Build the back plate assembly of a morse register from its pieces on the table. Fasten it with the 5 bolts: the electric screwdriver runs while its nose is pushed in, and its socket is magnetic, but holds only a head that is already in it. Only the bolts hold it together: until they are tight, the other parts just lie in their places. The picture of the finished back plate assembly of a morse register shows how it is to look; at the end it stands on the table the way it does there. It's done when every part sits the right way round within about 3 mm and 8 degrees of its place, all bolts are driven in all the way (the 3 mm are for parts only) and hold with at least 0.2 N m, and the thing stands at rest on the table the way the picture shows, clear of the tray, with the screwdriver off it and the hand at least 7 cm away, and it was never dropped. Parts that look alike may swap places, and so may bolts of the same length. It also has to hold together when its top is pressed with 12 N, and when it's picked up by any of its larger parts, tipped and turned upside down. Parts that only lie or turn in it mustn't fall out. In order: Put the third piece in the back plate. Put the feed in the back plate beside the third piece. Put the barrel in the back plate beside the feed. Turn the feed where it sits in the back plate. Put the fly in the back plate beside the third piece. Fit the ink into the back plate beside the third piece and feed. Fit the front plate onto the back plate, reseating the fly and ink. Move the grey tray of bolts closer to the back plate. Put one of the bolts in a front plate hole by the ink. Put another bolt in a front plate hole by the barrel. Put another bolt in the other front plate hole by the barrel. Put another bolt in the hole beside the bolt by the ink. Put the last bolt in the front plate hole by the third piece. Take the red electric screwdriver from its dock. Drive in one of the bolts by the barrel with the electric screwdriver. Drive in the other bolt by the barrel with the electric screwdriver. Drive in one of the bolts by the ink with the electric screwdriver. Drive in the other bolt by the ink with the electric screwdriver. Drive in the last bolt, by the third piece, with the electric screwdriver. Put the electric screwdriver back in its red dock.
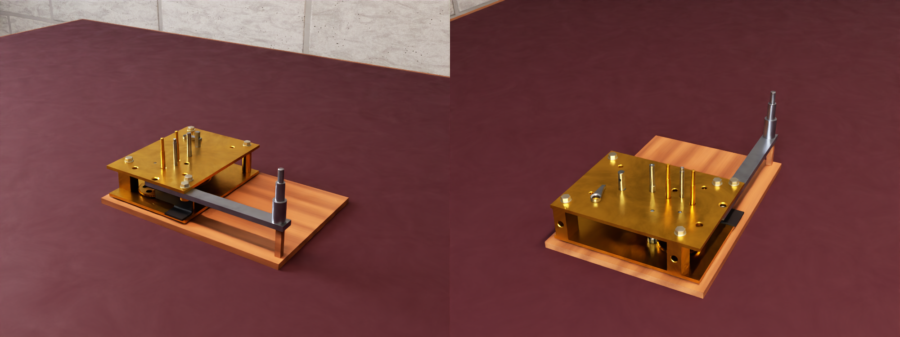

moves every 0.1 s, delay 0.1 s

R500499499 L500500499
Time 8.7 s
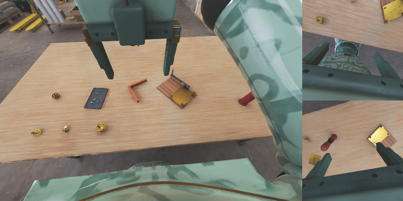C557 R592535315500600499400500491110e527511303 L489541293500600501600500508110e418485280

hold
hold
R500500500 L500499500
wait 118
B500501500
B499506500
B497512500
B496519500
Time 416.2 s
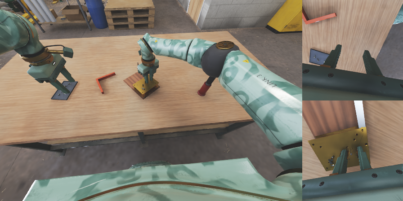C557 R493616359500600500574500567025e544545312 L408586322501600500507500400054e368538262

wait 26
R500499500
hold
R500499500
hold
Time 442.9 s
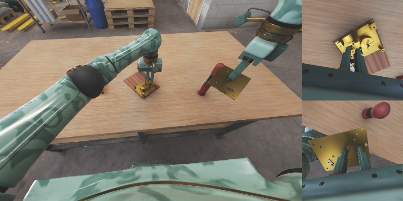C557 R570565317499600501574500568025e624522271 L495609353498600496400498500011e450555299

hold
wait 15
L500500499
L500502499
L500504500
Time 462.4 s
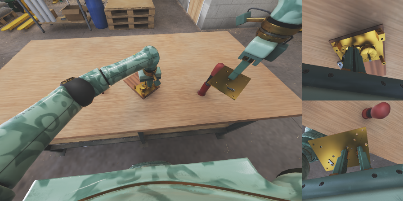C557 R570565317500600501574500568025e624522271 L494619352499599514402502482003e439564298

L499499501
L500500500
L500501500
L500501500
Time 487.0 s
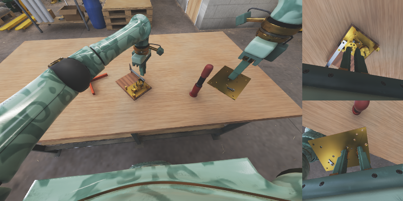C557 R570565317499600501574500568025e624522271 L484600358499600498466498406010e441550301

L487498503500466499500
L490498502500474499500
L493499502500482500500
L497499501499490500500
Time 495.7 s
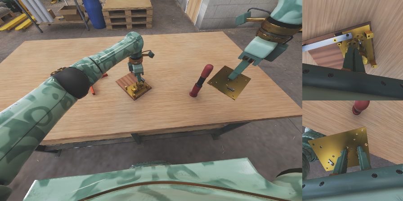C557 R570565317500600501574500568025e624522271 L478614359502600498524497403003e438557300

hold
L499499500499500499500
L499499500498500498500
L499499500498500498500
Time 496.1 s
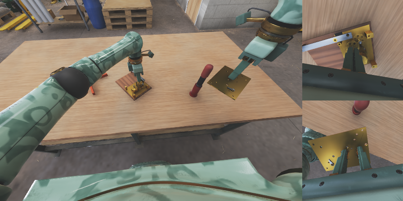C557 R570565317500600501574500568025e624522271 L478614359503600497524496403003e437557300

L499499500498500498500
L499499500
L499499500499501499500
L499499499500508499500
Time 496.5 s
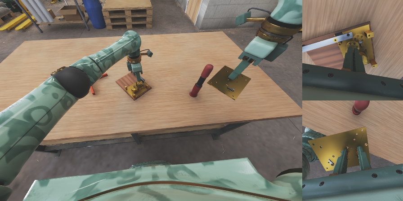C557 R570565317500600501574500568025e624522271 L477614359506600494523493403003e438556300

L500499499501517499500
L500499499501521499500
L500499499501522499500
L500499499501522499500e499498501
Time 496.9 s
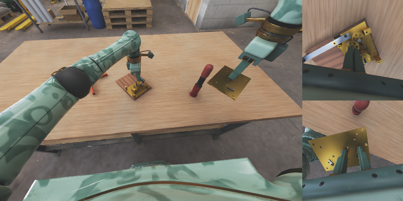C557 R570565317500600501574500568025e624522271 L477614360506600494499494400003e438556300

L500499499501522499500
L499499499501522498500
L499499499501522498500
L500499499501514499500
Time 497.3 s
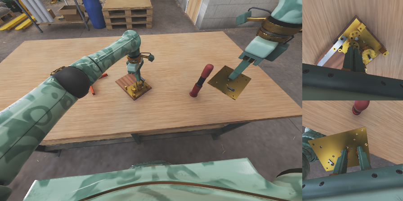C557 R570565317499600501574500568025e624522271 L477614359507600494467496406003e438556300

hold
hold
hold
hold
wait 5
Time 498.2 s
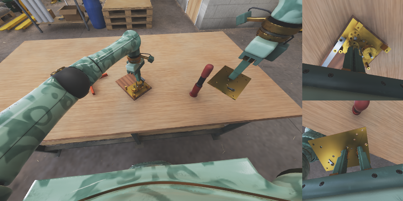C557 R570565317500600501574500568025e624522271 L478614359506600494459497409003e438556300

hold
hold
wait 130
L499499499
L499498499
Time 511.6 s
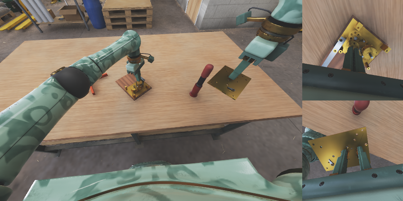C557 R570565317500600501574500568025e624522271 L478614359506600494459497409003e438556300

L499496500
L499494500
L499493499
L499490499
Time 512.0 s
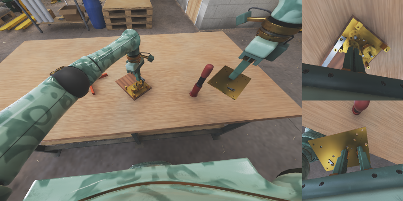C557 R570565317500600501574500568025e624522271 L477613359506600494459497409003e438556300

L500485500
L500481500
L500477499
L499475499
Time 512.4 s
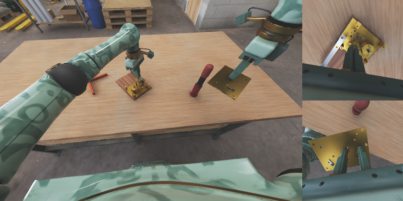C557 R570565317500600501574500568025e624522271 L477607360506600494459497409003e437553301

L499476500
L500482499
L500487499
L500492499
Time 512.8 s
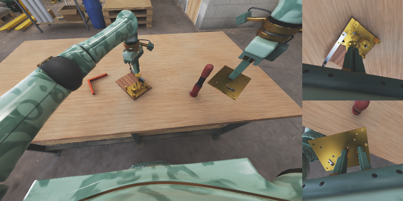C557 R570565317500600501574500568025e624522271 L477598360506600494459497409003e436549302

hold
L500498499
hold
hold
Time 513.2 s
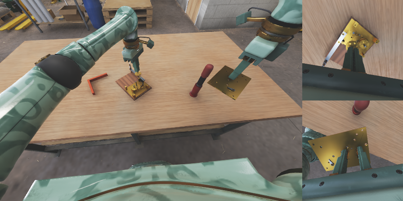C557 R570565317500600501574500568025e624522271 L477596359506600494459497409003e435548302

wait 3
B503500500
B507500500
B511500500
B515500500
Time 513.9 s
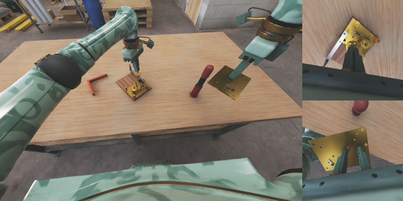C557 R570565317500600501574500568025e624522270 L477596359506600494459497409003e435548301

B518500500
B520500500
B520501500
B519501500
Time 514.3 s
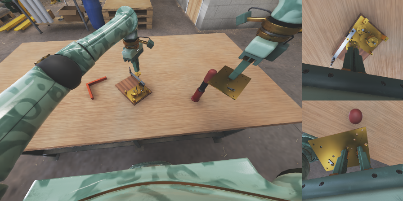C557 R570565317500600501574500568025e624522270 L477596359506600494459497409003e435548301

B517500500
B513500500
B509500500
hold
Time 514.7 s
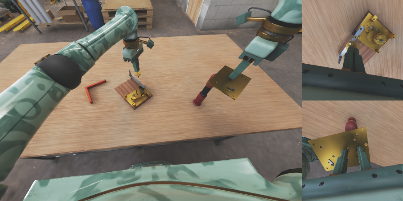C557 R570565317499600501574500568025e624522270 L477596359506600493459497409003e435548301

hold
hold
hold
hold
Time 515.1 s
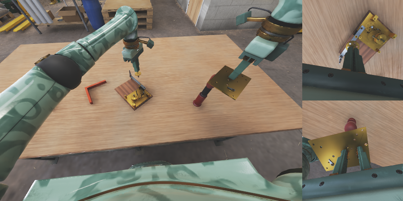C557 R570565317499600501574500568025e624522271 L477596359506600494459497409003e435548302

hold
hold
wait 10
L500500496499502500500
L501501491497506500500
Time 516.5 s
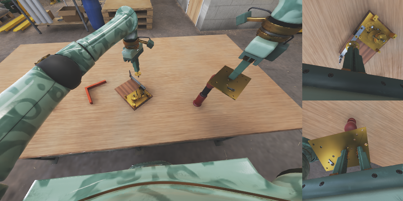C557 R570565317500600501574500568025e624522271 L477596359506600493459497409003e435548302

L502503485495511500500
L503506480493514499500
L503509479492515499500
L503510480492514499500
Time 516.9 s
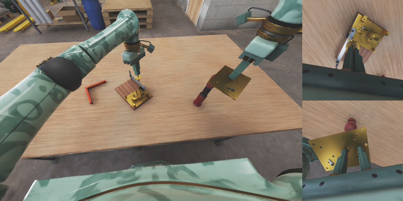C557 R570565317499600501574500568025e624522271 L478598353505599485444490417003e435550302

L503509486495509499500
L501507493497504500500
L500504497499501500500
L500501499
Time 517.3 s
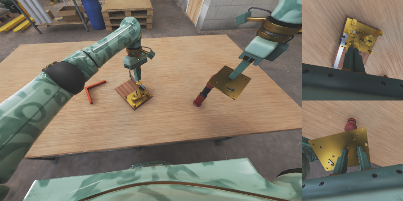C557 R570565317500600501574500568025e624522271 L479602348504597477435485425003e436553301

hold
hold
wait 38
L500502499
L500505498
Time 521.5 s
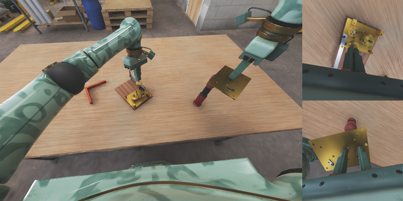C557 R570565317500600501574500568025e624522271 L479602348504597478435485425003e435553301

L500510498
L500514497501501500500
L501517496
L501516495
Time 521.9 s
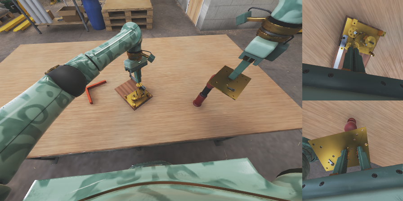C557 R570565317500600501574500568025e624522271 L479606347504597478435486426003e435556300

L500512496
L500507498
L500504499
L500501499
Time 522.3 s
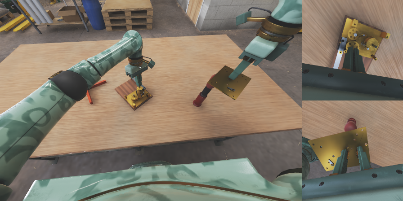C557 R570565317500600501574500568025e624522271 L479612346504598478435486426003e435559299

hold
hold
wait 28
L500501499500499500500
L500503498
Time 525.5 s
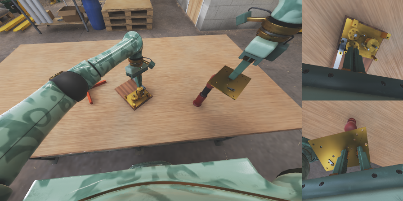C557 R570565317500600501574500568025e624522271 L479612346504598478435486426003e435559299

L499504498499499500500
L499503499
L500502499500500500500
hold
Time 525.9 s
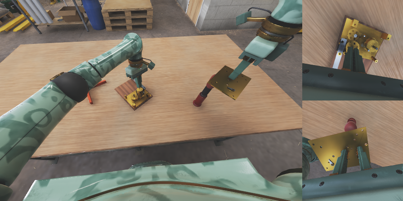C557 R570565317500600501574500568025e624522271 L479614346504597477436485425003e435560299

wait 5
L500500499
L500499500
L500498499
L500498498
L500498497
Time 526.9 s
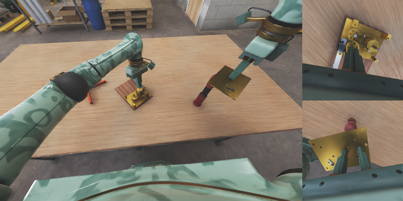C557 R570565317500600501574500568025e624522271 L479613346504597478435485425003e435560299

hold
L500500498
L501501499
L500501499
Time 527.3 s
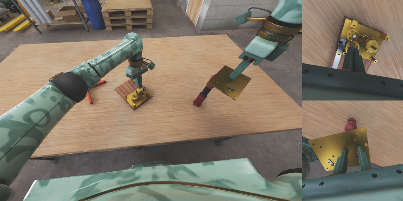C557 R570565317500600501574500568025e624522271 L479613345504597478435485425003e434560299

L500502499
hold
L500501499
hold
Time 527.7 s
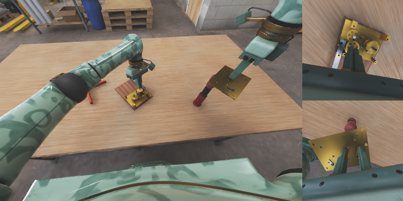C557 R570565317500600501574500568025e624522271 L479614345504597478435485425003e434561299

hold
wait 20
L500499499501500501500
L500499499502500501500
L500499498503500501500
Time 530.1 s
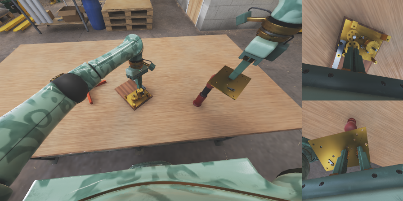C557 R570565317500600501574500568025e624522271 L480614345503598478436485425003e434561299

L500499498504500501500
L500499497505500500500
L499499498504500498500
L498499498504500496500
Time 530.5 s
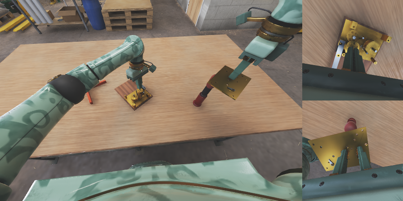C557 R570565317499600501574500568025e624522271 L480614344502599484436489424003e431562298

L498499498504499496500
L499499498504500497500
L500500498503500499500
L500499498503500501500
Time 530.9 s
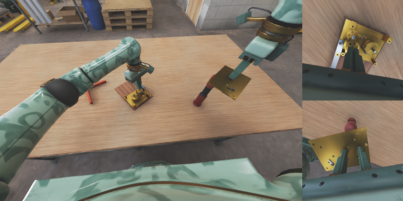C557 R570565317499600501574500568025e624522271 L479614343507599490436497424003e425565297

L500499498503500501500
L500499499502500501500
hold
hold
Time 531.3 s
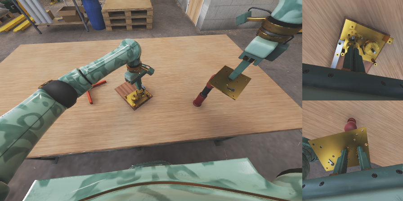C557 R570565317500600501574500568025e624522271 L479614343506600494436499423003e424565296

hold
hold
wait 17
L500500499502500500500
L500500498503500501500
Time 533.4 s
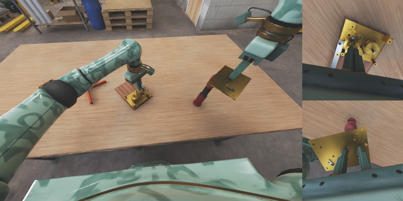C557 R570565317500600501574500568025e624522271 L479614343506600494436499423003e424565296

L500499498503500502500
L501499498503500502500
L501499498502500502500
L500500498502500502500
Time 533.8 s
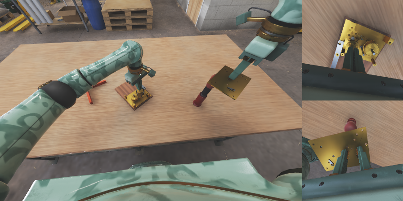C557 R570565317500600501574500568025e624522271 L480614342503600498436501423003e423565296

hold
L500499499
hold
hold
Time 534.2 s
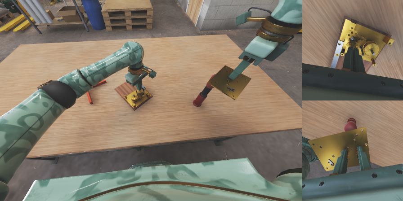C557 R570565317500600501574500568025e624522271 L480614342502600500436501423003e423565296

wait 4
L500500499500500500514
L500500499500500500511
hold
L500499500
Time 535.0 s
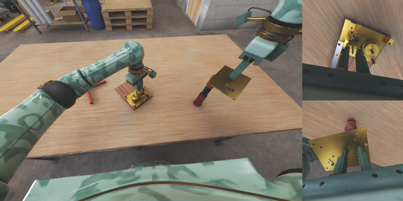C557 R570565317500600501574500568025e624522271 L480614342502600500436501423014e423565296

hold
L500497500
L500494499
L500489499
L499484500
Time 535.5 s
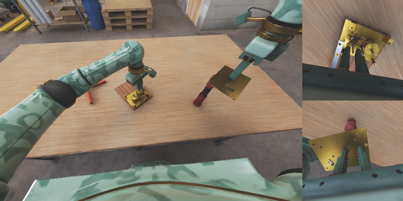C557 R570565317500600501574500568025e624522271 L480613342502600500436501423014e423565296

L499479500
L499474500
L500472500
L500473500500500500540
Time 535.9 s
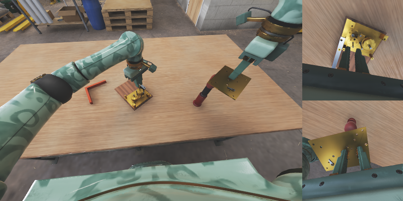C557 R570565317500600501574500568025e624522271 L480605342502600500436501423014e422559298

L500479499500500500540
L500486499500500500540
L500493499500500500518
hold
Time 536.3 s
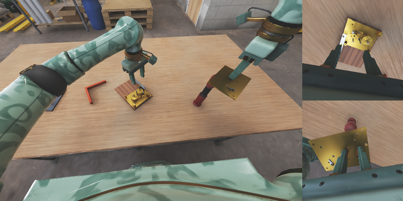C557 R570565317500600501574500568025e624522271 L480596342502600500436501423061e422553300

hold
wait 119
R498499499 L498499499
R493500499 L493498497
R485503499 L486497495
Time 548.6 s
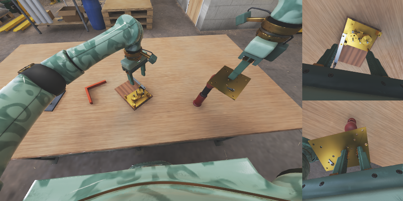C557 R569565317499600501574500568025e624522271 L479595342502600500436501423070e421553300

R473506499 L476496492
R463508498 L467495490
R454510498 L458494487499500501500
R450512498 L454494485
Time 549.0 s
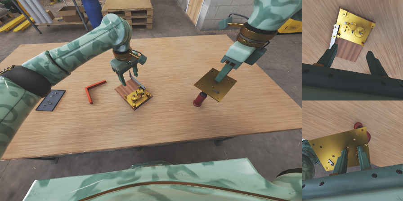C557 R557569317500600501574500568025e620521278 L468594339502600500436502423070e412553297

R448513498 L451493485
R448513498 L450493485e459499477
R448512498 L450493484
R447513498 L449493484
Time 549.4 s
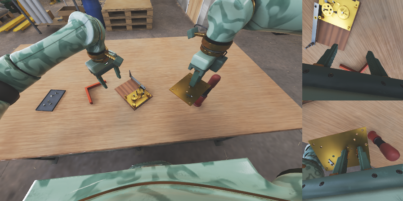C557 R535575316500600501574500568025e606521293 L448591333501600500436501423070e394551289

R447513498 L450493485
R448513498 L451493485
R448513498 L451493485
R448512498 L453494486
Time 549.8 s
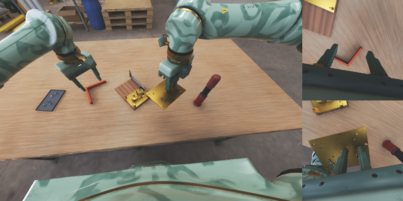C557 R513581316500600500574500568025e587524306 L426588327501600500436501423070e379549277

R448512498 L459495487
R448513499 L466495489500500501500
R448513499 L476496492
R448513499 L485496495
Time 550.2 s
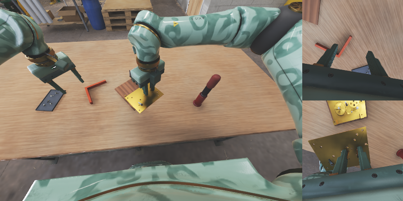C557 R491587316500600500574500568025e566528312 L410586322501600500436501423070e370547265

R449513499
R451514499
R458517499
R468520500
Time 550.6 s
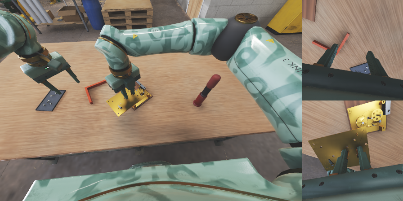C557 R470593315500600500574500568025e544532312 L408585321501600500436500423070e368547262

R480522500
R490520500
R497515500
R500509500
